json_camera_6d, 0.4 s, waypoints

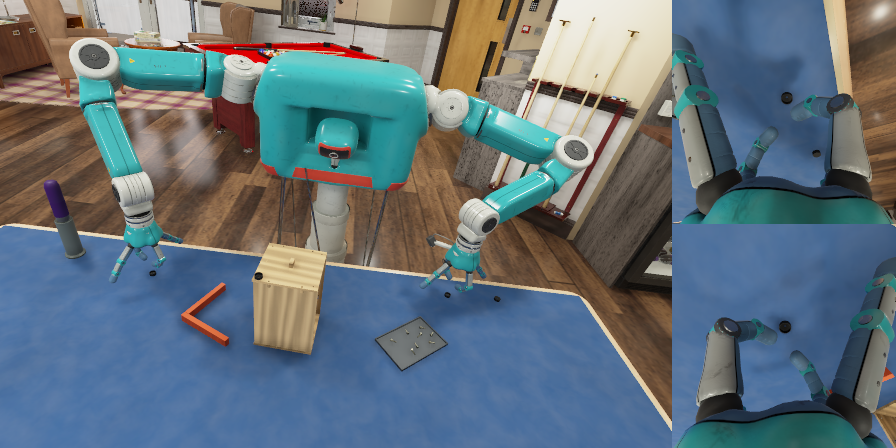R -476 99 948, -11 83 55, 86 36 -37, 24, tips 0 -19 111, 96 0 108, 0 19 111, -96 0 108. L 312 160 991, -11 82 55, -32 -56 77, 24, tips 0 19 111, 96 0 109, 0 -18 111, -96 0 109. Base. Camera 695, 11 -83 -55
{"right": {"position": [-0.476, 0.099, 0.948], "rotation": [0.502, -0.437, 0.746, 0.858, 0.357, -0.368], "gripper": 0.024, "thumb": [0.000, -0.019, 0.111], "index": [0.096, 0.000, 0.108], "middle": [0.000, 0.019, 0.111], "ring": [-0.096, 0.000, 0.108]}, "left": {"position": [0.312, 0.160, 0.991], "rotation": [-0.942, 0.091, -0.324, -0.318, -0.558, 0.766], "gripper": 0.024, "thumb": [0.000, 0.019, 0.111], "index": [0.096, 0.000, 0.109], "middle": [0.000, -0.018, 0.111], "ring": [-0.096, 0.000, 0.109]}, "base": [0.000, 0.000, 0.000]}

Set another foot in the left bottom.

{"right": {"position": [-0.479, 0.132, 0.972], "rotation": [0.501, -0.432, 0.750, 0.858, 0.357, -0.368], "gripper": 0.024, "thumb": [0.000, -0.019, 0.111], "index": [0.096, 0.000, 0.109], "middle": [0.000, 0.019, 0.111], "ring": [-0.096, 0.000, 0.108]}, "left": {"position": [0.312, 0.160, 0.991], "rotation": [-0.941, 0.092, -0.325, -0.319, -0.559, 0.765], "gripper": 0.023, "thumb": [0.000, 0.019, 0.111], "index": [0.095, 0.000, 0.109], "middle": [0.000, -0.018, 0.111], "ring": [-0.096, 0.000, 0.109]}, "base": [0.000, 0.000, 0.000]}
